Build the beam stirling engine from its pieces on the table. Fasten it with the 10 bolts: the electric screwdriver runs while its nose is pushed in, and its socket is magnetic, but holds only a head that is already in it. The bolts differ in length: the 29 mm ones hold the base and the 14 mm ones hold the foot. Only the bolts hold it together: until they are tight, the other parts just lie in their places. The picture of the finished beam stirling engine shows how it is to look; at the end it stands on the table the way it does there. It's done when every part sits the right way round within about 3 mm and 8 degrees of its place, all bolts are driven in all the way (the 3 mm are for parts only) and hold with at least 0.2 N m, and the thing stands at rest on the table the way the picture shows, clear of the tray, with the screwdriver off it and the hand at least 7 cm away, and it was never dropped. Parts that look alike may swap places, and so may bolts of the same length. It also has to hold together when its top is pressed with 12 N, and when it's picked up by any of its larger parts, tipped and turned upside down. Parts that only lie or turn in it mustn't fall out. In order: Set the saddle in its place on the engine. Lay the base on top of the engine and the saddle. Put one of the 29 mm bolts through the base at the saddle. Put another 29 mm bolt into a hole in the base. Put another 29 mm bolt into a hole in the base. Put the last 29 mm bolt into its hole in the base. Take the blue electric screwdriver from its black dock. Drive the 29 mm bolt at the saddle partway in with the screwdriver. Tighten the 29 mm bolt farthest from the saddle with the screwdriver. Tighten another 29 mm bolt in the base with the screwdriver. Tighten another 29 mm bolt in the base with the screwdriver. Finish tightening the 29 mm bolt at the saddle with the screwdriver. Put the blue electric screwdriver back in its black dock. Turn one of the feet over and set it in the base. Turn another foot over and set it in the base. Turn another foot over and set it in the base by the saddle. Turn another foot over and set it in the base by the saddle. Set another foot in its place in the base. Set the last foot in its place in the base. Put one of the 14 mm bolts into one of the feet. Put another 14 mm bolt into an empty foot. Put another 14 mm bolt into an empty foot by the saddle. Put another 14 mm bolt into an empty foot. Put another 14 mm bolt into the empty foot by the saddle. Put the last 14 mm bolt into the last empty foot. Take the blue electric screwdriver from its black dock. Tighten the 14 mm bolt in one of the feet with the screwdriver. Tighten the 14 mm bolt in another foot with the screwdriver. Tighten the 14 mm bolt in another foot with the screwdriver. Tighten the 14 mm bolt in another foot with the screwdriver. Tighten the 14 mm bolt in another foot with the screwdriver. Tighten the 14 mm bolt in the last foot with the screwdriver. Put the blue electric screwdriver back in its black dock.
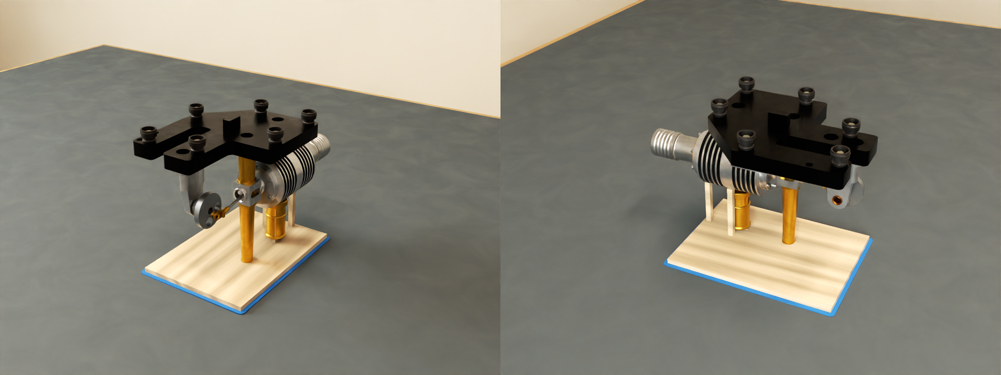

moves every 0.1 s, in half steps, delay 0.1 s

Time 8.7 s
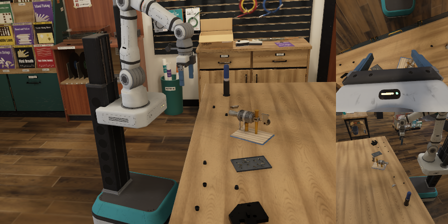C522 R513620628500600500540500591110e448526684

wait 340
B500500498
R496500497500502500500 B500500492
R492500489500504500500 B500500483
R485500481500506500500 B500500472
R478500476500508500500 B500500461
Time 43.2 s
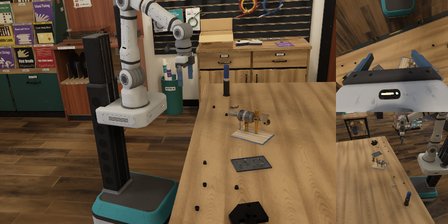C522 R510620625500600500543500590110e448526684

R474500473500510500500 B500500450
R472498472500510500500 B500500441
R472500472500510500500 B500499430
R471500475500510500500 B499499419
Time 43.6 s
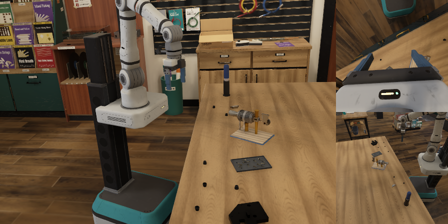C522 R498620612500600500557500582110e447526681

R468500478500510500500 B500499410
R468500478498510501500 B501498402
R470502477498508501500 B501498393
R475502486500508500500 B499500389
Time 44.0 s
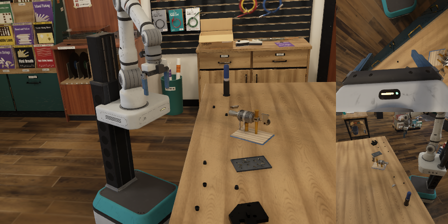C522 R475620597500600500576500565110e444526678

R476496497500506500500 B500497385
R481500490500504500500 B501495384
R484504488501504502500 B499498380
R488496507498504501500 B499497376
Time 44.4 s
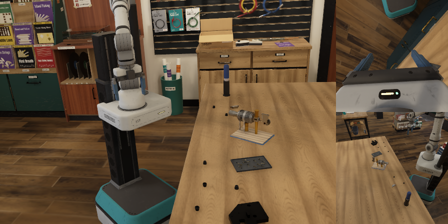C522 R447621588501600500591499542110e439526674

R488498499 B501493380
R491506487 B499496382
R506496508 B498496381
R507496505500498500500 B502490392
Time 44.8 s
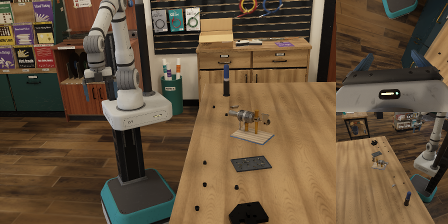C522 R417620590500600499599500515110e434526673

R503510480502496499500 B501493402
R529498498500492500500 B499496405
R531492506 B501491410
R507508483502494499500 B500491418
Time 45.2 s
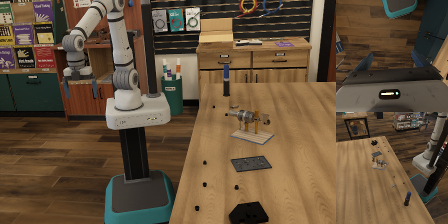C522 R395619594500600499600500494110e428526672

R519504490500494500500 B497495424
R533492503498494501500 B498491429
R513502486500494500500 B498489435
R510504485502494499500 B495492441
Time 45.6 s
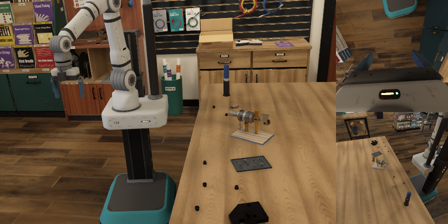C522 R381620597500600500598500481110e425526671

R528494497498494501500 B496490448
R519500490500494500500 B498489457
R516504483502492499500 B498489466
R529498487500492500500 B498489476
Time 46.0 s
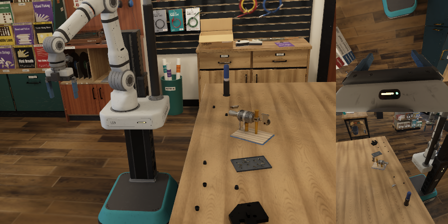C522 R375621600500600500597500476110e423526672

R531498486500492500500 B501489484
R526500484500492500500 B507488489
R522500486500492500500 B516489494
R520500487500494500500 B526489503
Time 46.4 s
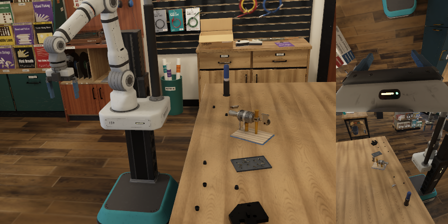C522 R376620598500600500597500477110e422526671

R521502484500494500500 B535491511
R526502484500494500500 B542492515
R523502488500494500500 B547493517
R515500490 B551493517
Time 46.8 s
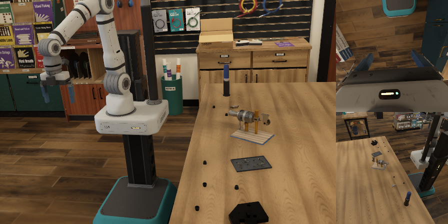C522 R375620582499600500598500479110e419526658

R509498495499498498500 B553494517
R505500497 B552495518
R504500500 B550495518
R504500500 B546496518
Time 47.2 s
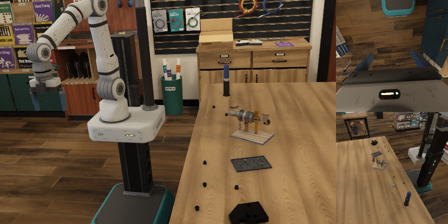C522 R373620560500600500598500481110e415526637

R504500498 B539496517
R503500501 B531497517
R504498503 B523497517
R504498503 B513497517
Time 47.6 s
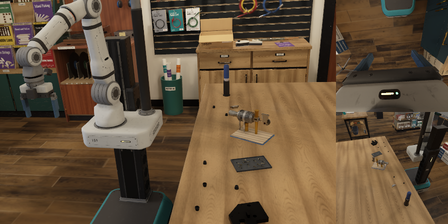C522 R370620545500600500598500481110e411526622

B505497518
R505496504 B501498518
R506498499500498500500 B501498521
R508502494 B502498528
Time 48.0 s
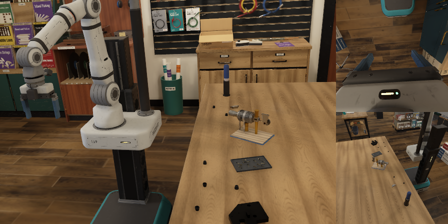C522 R373620542500600499599500483110e411526618

R513500495500496500500 B503498537
R523500492500494500500 B504499547
R530500489500492500500 B505499556
R534502487500490500500 B506499565
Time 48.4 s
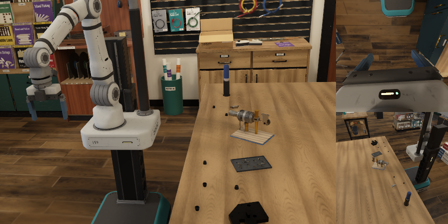C522 R383620537500600500600500494110e412526617

R532500492500490500500 B507500573
R532500492500492500500 B508500583
R535500493500492500500 B509501593
R536500495500492500500 B510501601
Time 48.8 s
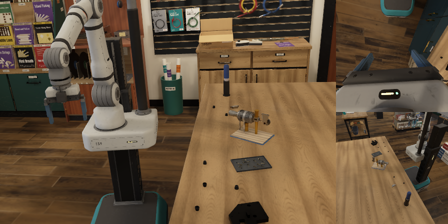C522 R403620529500600500599500513110e415526614

R535500497500492500500 B510501610
R532498501500492500500 B511503617
R530500502500492500500 B512504622
R529502503500492500500 B512504626
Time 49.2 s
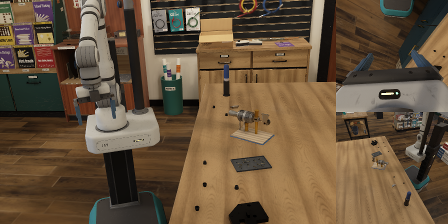C522 R432620525500600500592500538110e420526611

R517500507 B511504625
R509498504 B512508623
R510500502 B512508621
B511507625
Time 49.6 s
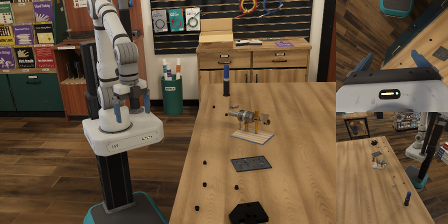C522 R463620530499600500578501563110e427526608

R496498505 B514511620
R504502500500502500500 B515513610
R494504489501506502500 B510507597
R459494483501506497500 B510509597
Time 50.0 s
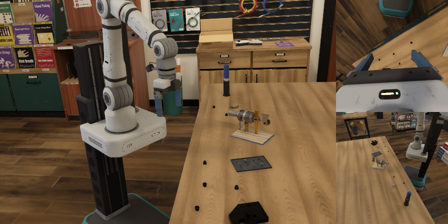C522 R494621543499600500556501583110e435526607

R483500484500508500500 B513515584
R501508488501508502500 B510510578
R471496479501506497500 B509510580
R484496486499504498500 B511515569
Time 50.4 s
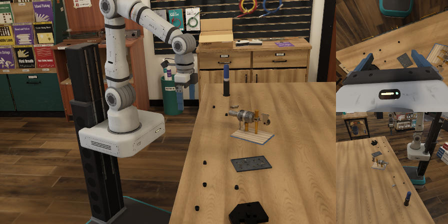C522 R509620556500600500539499592110e442526607

R508506494499506503500 B507512563
R481498481 B505511566
R484496486501504497500 B506515558
R508504498498504501500 B503514552
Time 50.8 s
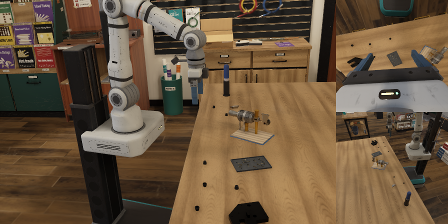C522 R523620567501600500524500597110e448526609

R490500485500504500500 B502513551
R484496483500504500500 B503516544
R501504493500504500500 B501516537
R493500483500506500500 B499515530
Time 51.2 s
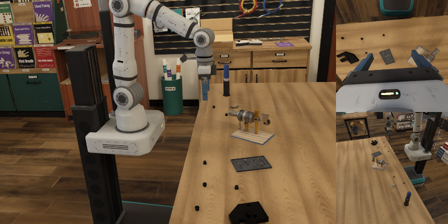C522 R531620577500600500516500599110e452526610

R483496477502506499500 B499516524
R493500483500506500500 B499517518
R494502480500506500500
R488498477500508500500
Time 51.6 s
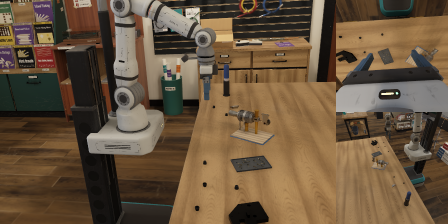C522 R531620577500600500515500599110e452526611

R492500484
R496502488498504501500
R496500493
hold
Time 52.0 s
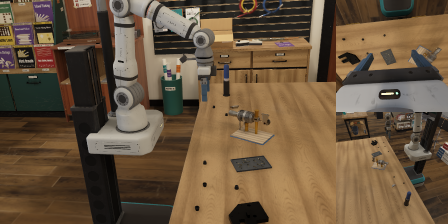C522 R529620574500600500519500598110e452526610

hold
hold
hold
hold
B500500500
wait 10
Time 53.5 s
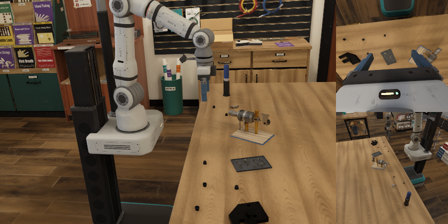C522 R529620574500600500519500598110e452526610

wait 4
R500500500500500500460
R506504503500502500460
R516508509499504498460
R534518521500508496460
R550528530499514494467
R566538544498518492500
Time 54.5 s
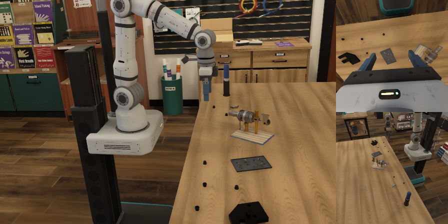C522 R533622576501600499522500598089e454526610

R577546559498520492500
R580546569497522490500
R579544571497524490500
R573542574497524490500
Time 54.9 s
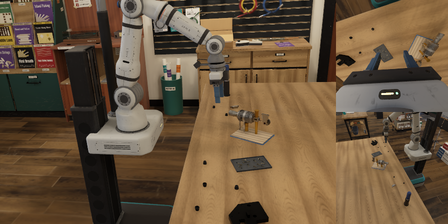C522 R547631587506600497535501594065e465528609

R567544580497524490500
R565542583496524488500
R565540583494524489500
R563540584494522489500
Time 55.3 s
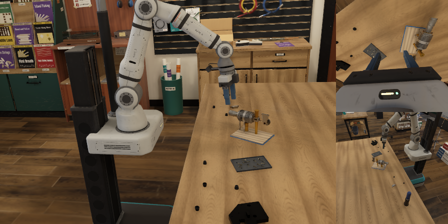C522 R562640603512599493551500586065e477531612

R559542586495522491500
R553542592495524491500
R552542597495524491500
R546542603494522492500
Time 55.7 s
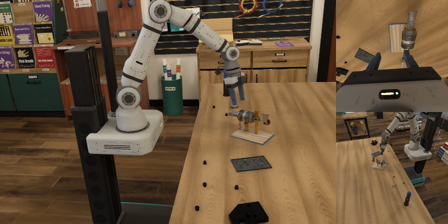C522 R574648621515598486565501576065e490537619

R538542602494522492500
R531542601494524492500
R527542601494524492500
R522540601494524492500
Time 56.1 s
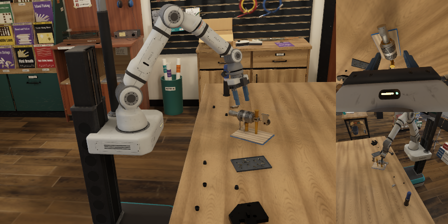C522 R582657642517596479576500565065e501545631

R518538602492524493500
R517534600493522495500
R520534601493522495500
R518534602493522495500
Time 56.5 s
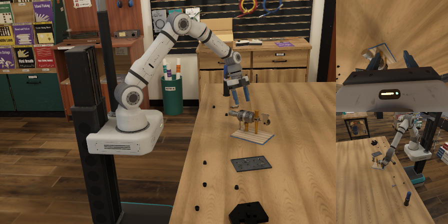C522 R586665663517594470586500551065e509556646

R512536603493522495500
R505536604491524496500
R501536604491524496500
R495536605491522496500
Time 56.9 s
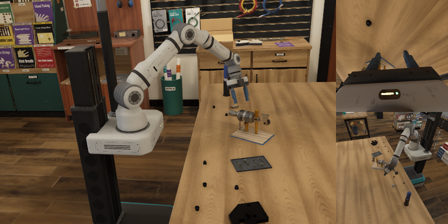C522 R589672684514591462593500536065e515571661

R488534601491522496500
R485528592492520498500
R487526582493518499500
R488524563495514498500
